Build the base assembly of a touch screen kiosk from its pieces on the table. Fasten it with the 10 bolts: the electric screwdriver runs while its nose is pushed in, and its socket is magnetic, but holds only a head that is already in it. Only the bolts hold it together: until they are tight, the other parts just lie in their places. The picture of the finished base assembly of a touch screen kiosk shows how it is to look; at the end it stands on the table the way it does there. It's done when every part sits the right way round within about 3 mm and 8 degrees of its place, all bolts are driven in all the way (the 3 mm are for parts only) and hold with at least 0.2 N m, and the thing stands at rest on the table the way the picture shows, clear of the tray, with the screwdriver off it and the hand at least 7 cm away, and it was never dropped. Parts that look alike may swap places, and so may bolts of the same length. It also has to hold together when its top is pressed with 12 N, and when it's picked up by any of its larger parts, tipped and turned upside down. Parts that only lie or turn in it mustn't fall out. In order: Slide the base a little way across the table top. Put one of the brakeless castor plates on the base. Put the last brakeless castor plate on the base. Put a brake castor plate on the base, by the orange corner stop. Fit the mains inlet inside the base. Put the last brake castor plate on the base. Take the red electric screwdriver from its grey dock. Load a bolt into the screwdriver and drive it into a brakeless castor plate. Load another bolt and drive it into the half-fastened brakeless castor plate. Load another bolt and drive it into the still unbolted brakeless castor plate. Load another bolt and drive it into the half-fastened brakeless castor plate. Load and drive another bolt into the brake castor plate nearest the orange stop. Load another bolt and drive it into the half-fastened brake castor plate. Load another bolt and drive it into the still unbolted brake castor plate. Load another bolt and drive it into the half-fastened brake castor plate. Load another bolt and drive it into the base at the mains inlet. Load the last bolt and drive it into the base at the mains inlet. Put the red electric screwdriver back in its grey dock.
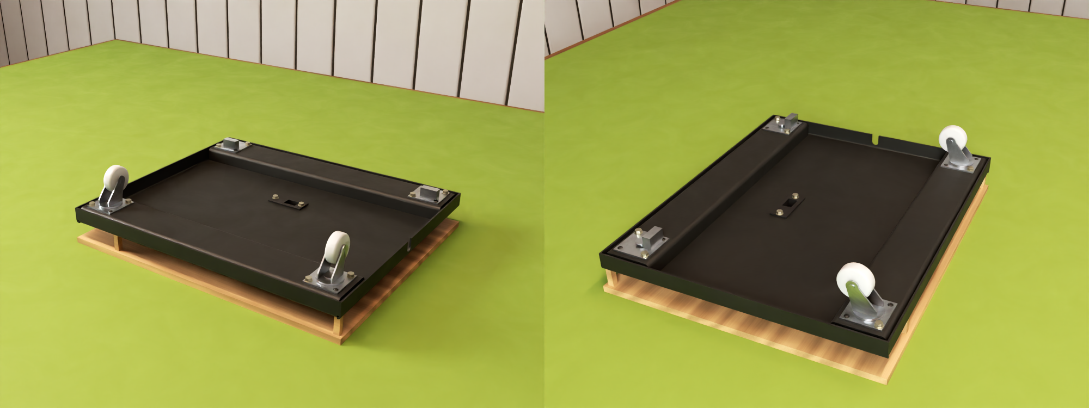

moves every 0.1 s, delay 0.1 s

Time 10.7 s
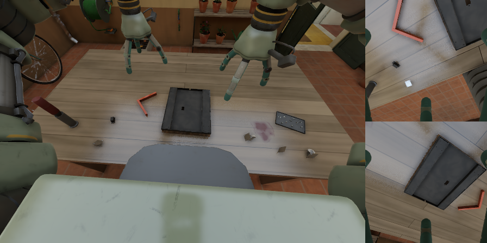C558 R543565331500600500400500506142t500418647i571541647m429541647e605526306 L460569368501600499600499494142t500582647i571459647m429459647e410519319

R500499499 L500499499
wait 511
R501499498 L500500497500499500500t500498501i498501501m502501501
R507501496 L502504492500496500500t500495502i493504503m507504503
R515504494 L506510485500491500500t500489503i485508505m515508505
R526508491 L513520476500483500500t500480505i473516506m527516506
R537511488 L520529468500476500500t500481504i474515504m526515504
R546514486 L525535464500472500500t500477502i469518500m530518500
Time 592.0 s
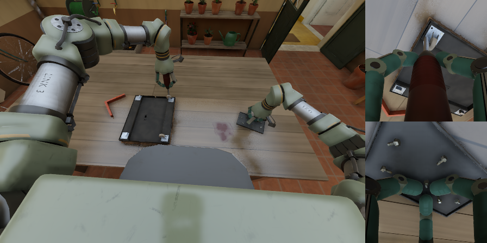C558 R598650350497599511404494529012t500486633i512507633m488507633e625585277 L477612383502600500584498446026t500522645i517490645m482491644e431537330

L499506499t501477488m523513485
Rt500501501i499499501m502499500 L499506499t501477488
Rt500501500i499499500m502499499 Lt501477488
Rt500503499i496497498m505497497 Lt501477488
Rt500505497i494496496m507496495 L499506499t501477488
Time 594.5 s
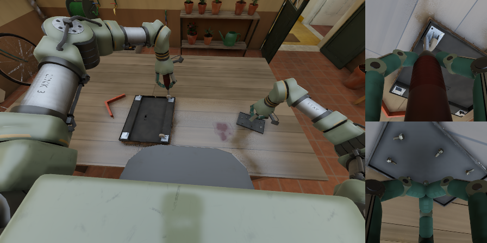C558 R598644349497599511404494529000t500491631i507504631m494503631e626582277 L477613383502600499584498446026t500522645i517490645m482491645e431537330

Lt501477488i476520481m525511485
Lt501477488
Lt501477488
Lt501477488
Lt501477488
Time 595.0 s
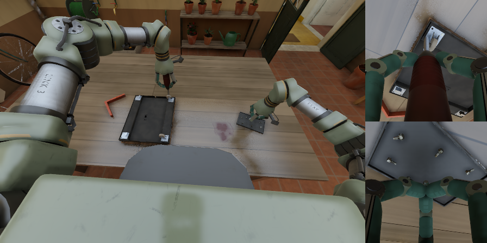C558 R598644349497599511404494529000t500491631i507504631m494503631e626582277 L477613383502600500584498446026t500522645i517490645m482491645e431537330

Lt501477488
Lt501477488
Lt501477488m525511485
Lt501477488
L499503498t501477488
L499501498t501477488i476520481
L499498498t501477488
L499494498t501477488
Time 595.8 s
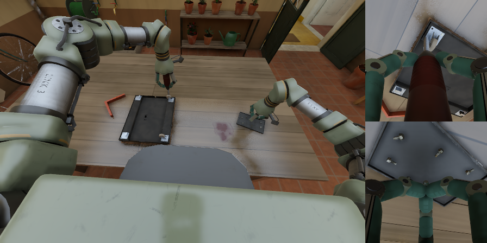C558 R598644349497599511404494529000t500491631i507504631m494503631e626582277 L477612383502600499584498446026t500522645i517490645m482491645e431537330

R500498499 L499491497t501477488
L499487497t501477488m525511485
L499479498t501477488i476520481
L499473498t501477488
L499475498t501477487i475520480
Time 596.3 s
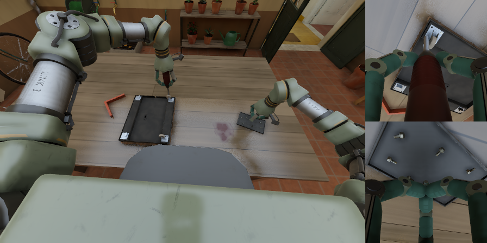C558 R598644349497599511404494529000t500491631i507504631m494503631e627582276 L477607382502600499584498446026t500522645i517490645m482491645e431533329

L499482498t501477487
Lt501477487
Lt501477487
Lt501477487
Lt501477487
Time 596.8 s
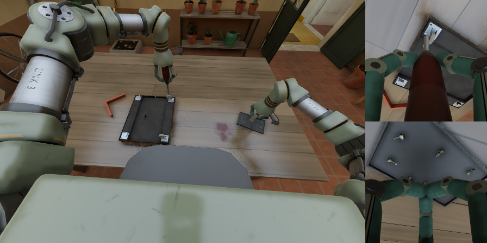C558 R598644349497599511404494529000t500491631i507504631m494503631e627582276 L477603382502600499584498446026t500522645i517490645m482491645e431531328

Lt501477487
Lt501477487
hold
hold
hold
hold
hold
hold
hold
hold
hold
hold
hold
Li476521480
hold
hold
hold
hold
hold
hold
hold
hold
hold
hold
hold
hold
Lm525511484
hold
hold
Lt501477488
Lt501477488
Lt501477488
Lt501477488
Lt501477488
Lt501477488
Lt501477488
Lt501477488
Lt501477488
Lt501477488
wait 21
Li476520480
hold
hold
hold
R497497499500497500500 L499496497500501499500
R494494498500492500500 L499493492500504496500
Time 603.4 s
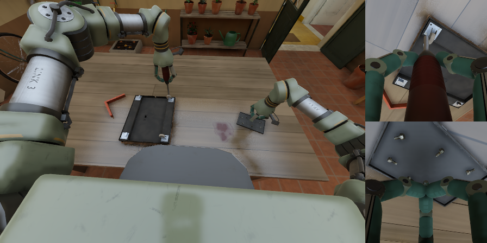C558 R598644349497599511404494528000t500491631i507504631m494503631e627582276 L477603382502600499584498445026t500522645i517491645m482490645e431531328

R488491497501483501500 L500490483500508492500
R481488494502470501500 L503489471501516485500
R475487492503459502500 L508491459502522478500
R472489491504452502500 L512497450504528472500e440519484
R472492491505449503500 L514503445507531469500
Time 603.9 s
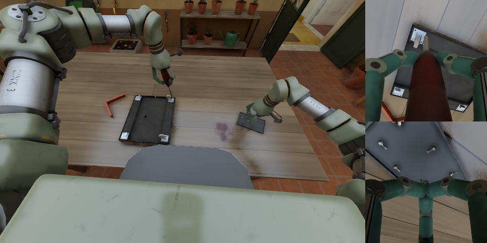C558 R592640347492599511400493493000t500491631i507504631m494503631e627580277 L479600373519598499571485431026t500522645i517491645m482490645e419531326

R472495492506448503500 L515508443510532467500
R472495493508448503500 L515510442512531467500
R471496493509448503500 L514511441515530466500
R470496493511448503500 L513511442517528466500
R469496492512448503500 L512513444519525468500
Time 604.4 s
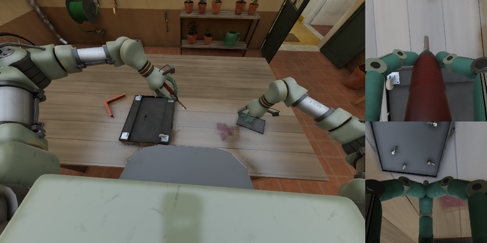C558 R579639344479597510437494422000t500491631i507504631m494503631e628577277 L488605347563577495519478404026t500522645i517491645m482490645e391551313

R469496493513448503500 L513514452518520472500
R469496493514449503500 L517515464514514479500
R469496494515449503500 L518514477509509486500
R469496493516450503500 L516511488
R470496492517450503500 L512508494502502497500
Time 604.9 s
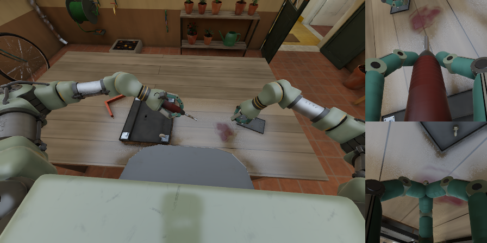C558 R568638341469594509499509400000t500491631i507504631m494503631e628577279 L494610334581558493496495400026t500522645i517491645m482490645e384566306

R471496492519450504500
R471496492520451504500
R471496493521451504500
R470496493522452504500
R470496493523452504500
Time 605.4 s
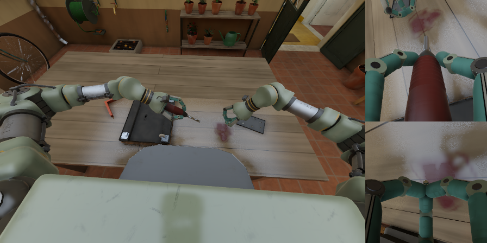C558 R555637338457590508561535429000t500491631i507504631m494503631e627577280 L497612333582557493495496400026t500522645i517491645m482490645e386568306

R470496493524453504500 Lt501477488
R470496492526453504500 Lt501477488
R470497491527454504500 Lt501477488
R471497491528455504500 Lt501477488
R470497491528456504500 Lt501477488
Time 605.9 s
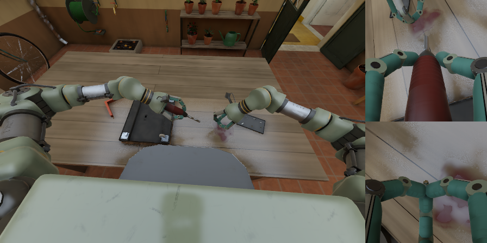C558 R543636336447584507585553497000t500491631i507504631m494503631e625579283 L497612333582557493495496400026t500522645i517491645m482490645e386568306

R471497491529456505500 Lt501477488
R471497491530457505500 Lt501477488
R472497491531459505500 Lt501477488m525512484
R474497492529463505500 Lt501477488
R479497494523471504500 Lt501477488
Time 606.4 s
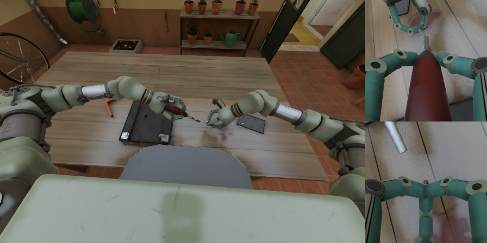C558 R531635333437578506561544566000t500491631i507504631m494503631e622581285 L497612333582557493495496400026t500522645i517491645m482490645e386568306

R486497496516480502500 Lt501477488
R492498497509489501500 Lt501477488i476520481
R497498498 Lt501477488
Lt501477488
Lt501477488
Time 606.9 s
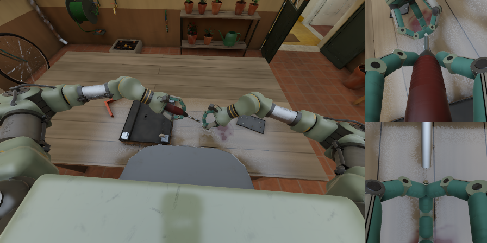C558 R526634332434575505542532585000t500491631i507504631m494503631e621582286 L497612333582557493495496400026t500522645i517491645m482490645e386568306

Lt501477488
Lt501477488
Lt501477488
Lt501477488
Lt501477488
Lt501477488
Lt501477488
Lt501477488
Lt501477488
Lt501477488
Lt501477488
Lt501477488
Lt501477488
Lt501477488
Lt501477488
Lt501477488
Lt501477488
Lt501477488
Lt501477488
Lt501477488
Lt501477488i476519481
Lt501477488
Lt501477488
Lt501477488
Lt501477488
Lt501477488
Lt501477488
Lt501477488
Lt501477488
R499498499 Lt501477488
R496496500 Lt501477488
R493494500500501499500 Lt501477488
R490493500 Lt501477488
R490493499 Lt501477488
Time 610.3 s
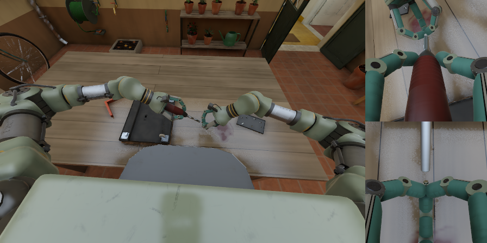C558 R525633332434575505543532585000t500491631i507504631m494503631e620582287 L497612333582557493495496400026t500522645i517491645m482490645e386568306

R492493499 Lt501477488
Lt501477488
R497496499 Lt501477488
Lt501477488
R498498499 Lt501477488
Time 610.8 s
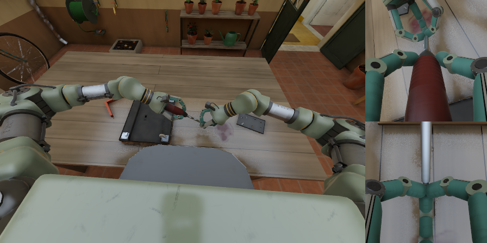C558 R522632332435576505543532585000t500491631i507504631m494503631e619582289 L497612333582557493495496400026t500522645i517491645m482490645e386568306

Lt501477488
R498499499 Lt501477488
Lt501477488
Lt501477488
R499499498 Lt501477488
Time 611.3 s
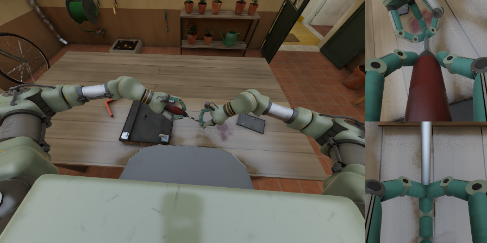C558 R522632332435575505543532585000t500491631i507504631m494503631e618582289 L497612333582557493495496400026t500522645i517491645m482490645e386568306

R499499498500500498500 Lt501477488
R499499498500500496500 Lt501477488
R499498499500500493500 Lt501477488
R500497499499500491500 Lt501477488
R500497499499500491500 Lt501477488
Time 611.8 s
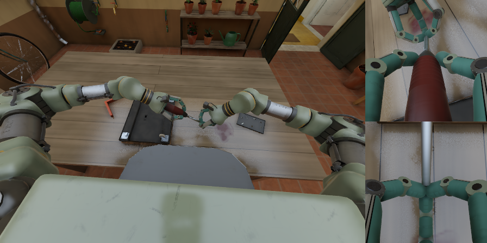C558 R522632332438579505544529585000t500491631i507504631m494503631e617581290 L497612333582557493495495400026t500522645i517491645m482490645e386568306

R500496499500500492500 L500498499499499500500t501477488
R500498499500500494500 L500498499494495500500t501477488
R500498499500500496500 L501498499490493500500t501477488
L501497499496497500500t501477488
R499498498 L501497498506504499500t501477488
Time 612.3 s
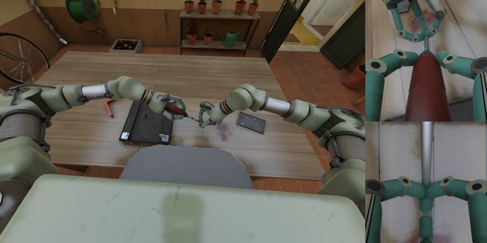C558 R522631332446584505547526584000t500491631i507504631m494503631e615577295 L497612333582557493500488401026t500522645i517491645m482490645e386568306

L501497498515510499500t501477488
R499498499 L501497498517511498500t501477488
R499499499 L501498499507505499500t501477488
L501498499496497500500t501477488e502498502
L500497499492494500500t501477488
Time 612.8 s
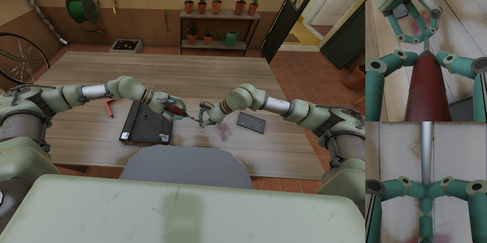C558 R522631332446584504547526584000t500492631i507504631m494503631e615577295 L497612333582557493490503401026t500522645i517491645m482491645e386569306

L499496499t501477488
L496495500t501477488
L492493500t501477488
L489490500t501477488
L488489500t501477488
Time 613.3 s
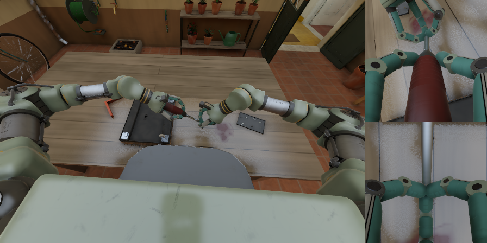C558 R522631332446584504547526584000t500492631i507504631m494503631e615578295 L495611334582557493495496400026t500522645i517491645m482491645e385568306

Rt500503499i496498498 L491491499t501477488
Ri496498497m504498498 Lt501477488m525513483
Rt500504498i495497496m505498497 L502499499t501477488
Rt500505497i494496495m506497496 Lt501477488
Lt501477488
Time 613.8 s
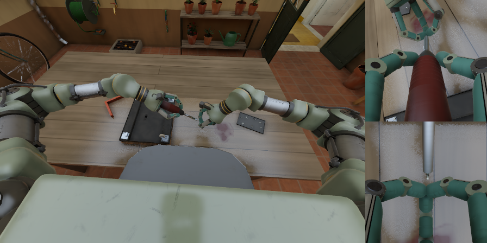C558 R522631332446584504547526584000t500492632i506504632m494503631e615578295 L493609334582556494495496400026t500522645i517491645m482491645e383567304

Lt501477488
Lt501477488
Lt501477488
Lt501477488
Lt501477488
Lt501477488
Lt501477488
Lt501477488
Lt501477488
Lt501477488
Lt501477488
Lt501477488
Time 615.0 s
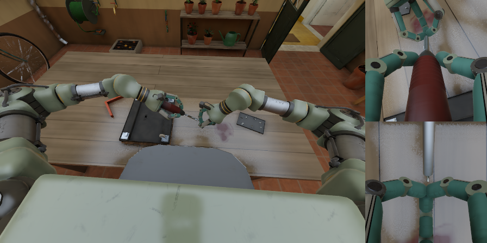C558 R522631332446584504547526584000t500492632i506504632m494503631e615578295 L493609334582556494495496400026t500522645i517491645m482491645e383567304

Lt501477488
Lt501477488
Lt501477488
Lt501477488
Lt501477488
Lt501477488
Lt501477488
Lt501477488
Lt501477488
Lt501477488
Lt501477488
Lt501477488
Lt501477488
Lt501477488
Lt501477488
Lt501477488
Lt501477488
Lt501477488
Lt501477488
Lt501477488
Lt501477488
Lt501477488
Lt501477488
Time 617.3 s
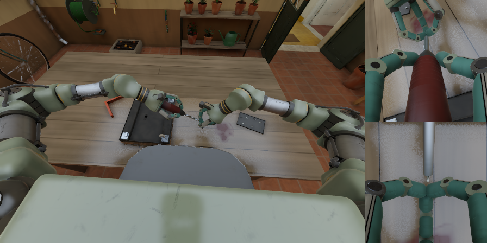C558 R522631332446584504547526584000t500492632i506504632m494503631e615578295 L493609334582556494495496400026t500522645i517491645m482491645e383567304

Lt501477488
Lt501477488
Lt501477488
Lt501477488
Lt501477488
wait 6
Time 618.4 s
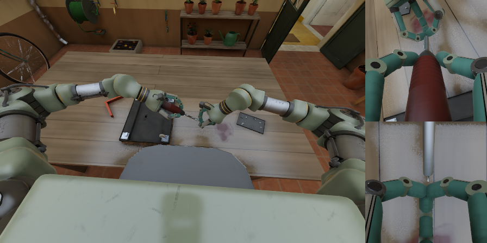C558 R522631332446584504547526584000t500492632i506504632m494503631e615578295 L493609334582556494495496400026t500522645i517491645m482491645e383567304

hold
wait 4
L499498498
L497496498500500501500
R503499499500501500500t500503499i496497498m504498498 L494494497500500503500
R510499501498503498500t500504498i495496496m505497497 L490491494499501509500
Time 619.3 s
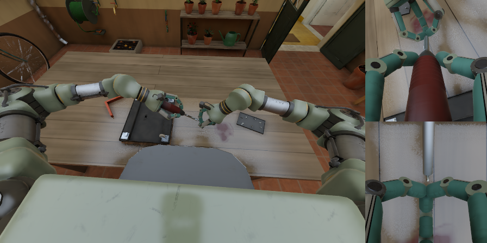C558 R522631332446584504547526584000t500492632i506504632m494503631e615578295 L493609334582556493495496400026t500522645i517491645m482491645e383567304

R520500504496507496500 L488488488499502517500
R534501508493512493500t500503498i496497497m504498497 L488486482498504528500
R546503511490516490500t500499500i500500499m499500500 L489487476497505537500
R555505513489519489500t500497501i503502501m497502501 L491488472497505543500
R559507513489520488500t500496501m496502501 L491489471497504546500
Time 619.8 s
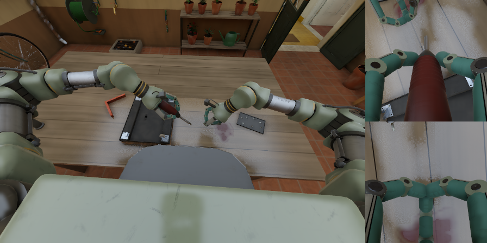C558 R531632334453588504558528577000t500492632i507503632m494503631e618575293 L489606329565576489492492401026t500522645i517491645m482491645e386554309

R559508512490521488500i503502501m497502501 L490489471498504547500
R557508512491521487500t500497500m497502500 L489491472498504545500e573440530
R556507513492521487500i502501500 L491495477499503537500
R556507515493521487500t500498500i502501500m498501500 L493501483499502528500
R556505515494522487500 L496504490500502517500
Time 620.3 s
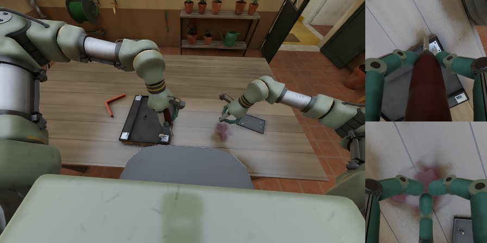C558 R555636340469595503582525552008t500488633i510506633m489506632e623569289 L483603317508598483494484401026t500522645i517491645m483490645e410529322

R555505514494522487500 L497505495
R556504512495522487500
R556505511496522487500
R553508511497521487500
R547512511498519488500
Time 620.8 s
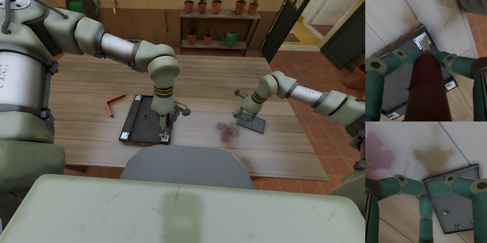C558 R579638346488599501597512522011t500486633i512507633m488507632e625565288 L481605315493598483495483402026t500522645i517491645m483490645e418526324

R535514509498514491500
R522513507499510494500
R510508503
hold
L499498498t501477488
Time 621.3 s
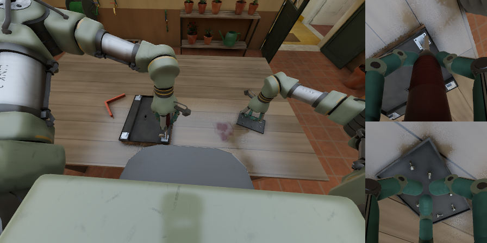C558 R594644350499600500600501502011t500486633i512507633m488507632e624566289 L482605315493598483495483402026t500522645i517491645m483490645e418526324

Lt501477488
Lt501477488
Lt501477488
Lt501477488
Lt501477488
Lt501477488
Lt501477488
Lt501477488i476518482
Lt501477488
Lt501477488
Lt501477488
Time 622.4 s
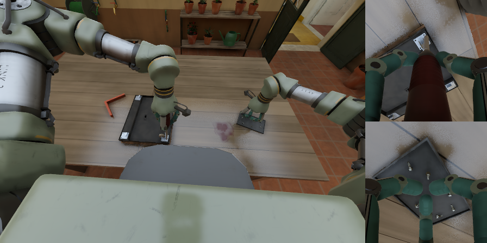C558 R594644350500600500600500501011t500486633i512507633m488507632e624566289 L482605315493598483495483402026t500522645i517491645m483490645e418526325

Lt501477488
Lt501477488
Lt501477488
Lt501477488
Lt501477488
Lt501477488
Lt501477488
Lt501477488
Lt501477488
Lt501477488
Lt501477488
Lt501477488m525514483
Lt501477488
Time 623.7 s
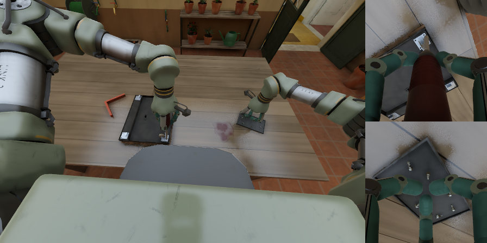C558 R594644350500600500600500501011t500486633i512507633m488507632e624566289 L482605315493598483495483402026t500522645i517491645m483490645e418526325

Lt501477488
Lt501477488
Lt501477488
Lt501477488
Lt501477488
Lt501477488
Lt501477488
L499499499t501477488
L499501500t501477488
L499504501t501477488
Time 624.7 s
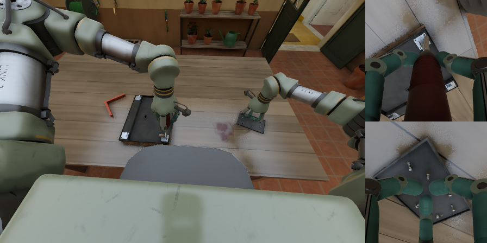C558 R594644350500600500600500501011t500486633i512507633m488507632e624566289 L482605315493598483495483402026t500522645i517491645m483491645e418526325

L499507501t501477488
L499507501499499500500t501477488
L499505500t501477488
L499503500t501477488
L498502499t501477488
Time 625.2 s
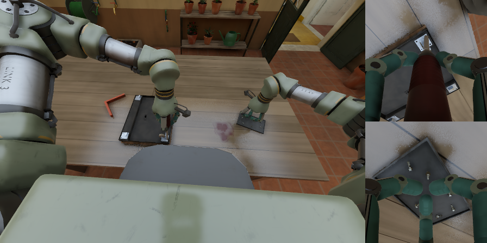C558 R594644350500600500600500501011t500486633i512507633m488507632e624566289 L482608316493598482496482402026t500522645i517491645m483491645e419528325

L498501498t501477488
L498500498t501477488
L499500499t501477488
Lt501477488
L500499500t501477488
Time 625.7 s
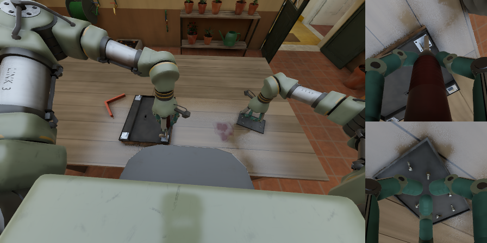C558 R594644350500600500600500501011t500486633i512507633m488507632e624566289 L481609316493598482496482402025t500522645i517491645m483491645e419529325

L500499500t501477488
L500499500501500499500t501477488
L500499500t501477488
L500499500t501477488
L500499501t501477488
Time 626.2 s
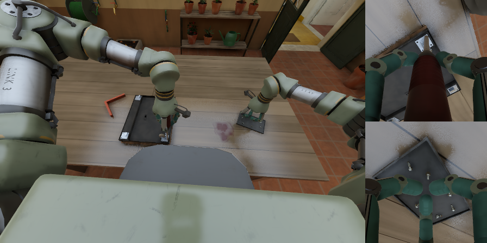C558 R594644350500600500600500501011t500486633i512507633m488507632e624566289 L482610316493598482496482402026t500522645i517491645m483491645e419529325

L499498500501500499500t501477488
L498498496504500498500t501477488
L496497492507500497500t501477488
L495496489509500496500t501477488
L495496487510500496500t501477488
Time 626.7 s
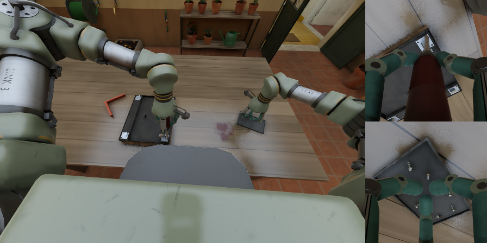C558 R594644350500600500600500501011t500486633i512507633m488507632e624566289 L481610315495599487496486401026t500522645i517491645m483491645e418529325

L494497486510500495500t501477488
R500499499 L494498487509500496500t501477488
Lt501477488
Lt501477488
L499499498t501477488
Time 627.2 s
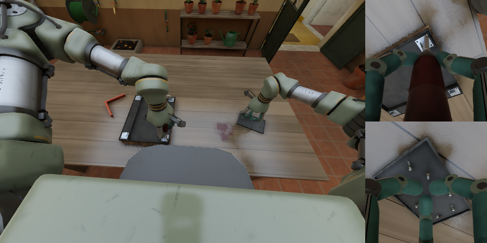C558 R594644350500600500600500501011t500486633i512507633m488507632e624566289 L480610311500600498495498400025t500522645i517491645m483491645e414528324

Lt501477488
R499498499 Lt501477488
Lt501477488
Lt501477488
Lt501477488
Lt501477488
Lt501477488
Lt501477488
Lt501477488
Lt501477488
Lt501477488
Lt501477488
Lt501477488
Lt501477488
Lt501477488
Lt501477488
Lt501477488
Lt501477488
Lt501477488
Lt501477488
Lt501477488
Lt501477488
Lt501477488
Lt501477488
Lt501477488
Lt501477488
Lt501477488
Lt501477488
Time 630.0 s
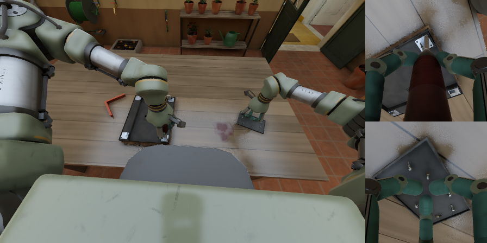C558 R594644350500600500600500501011t500486633i512507633m488507632e624566289 L480610311500600498495498400025t500522645i517491645m483491645e414528324

Lt501477488
Lt501477488
Lt501477488
Lt501477488
Lt501477488
Lt501477488
Lt501477488
Lt501477488
Lt501477488
Lt501477488
Lt501477488
Lt501477488
Lt501477488
Lt501477488
Lt501477488
Lt501477488i475517481
Lt501477488
Lt501477488
Lt501477488
Lt501477488
Lt501477488
Lt501477488
Lt501477488
Lt501477488
Lt501477488
Lt501477488
Lt501477488
Lt501477488
Lt501477488
Lt501477488
Lt501477488
Lt501477488
Lt501477488
Lt501477488
Lt501477488
Lt501477488
Lt501477488
Lt501477488
Lt501477488
R499499499500499500500 Lt501477488
R500503500500495499500 L499500498t501477488
R501507500500491499500 L499502498t501477488
R501512500500486500500 L499505498t501477488
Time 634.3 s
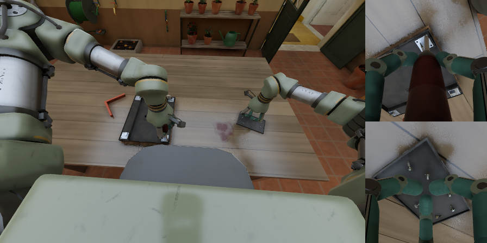C558 R594644350500600500600500503011t500486633i512507633m488507632e624566289 L480610311500600499495499400025t500522645i517491645m483491645e414528324

R501513500500485500500 L500506499t501477488
R499511500500488500500 L500507499t501477488
R498507499 L499507499t501477488
R496503498 Lt501477488
R496501498 Lt501477488
